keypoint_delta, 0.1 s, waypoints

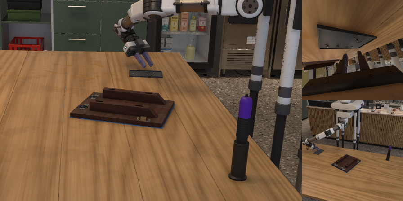R 8 543 2165, 53 60 -60, 75 -1 66, 30. Base. Camera 591, 1 31 95, 100 -5 0

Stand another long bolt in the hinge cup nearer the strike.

R502501496508503509492503497 B500500500
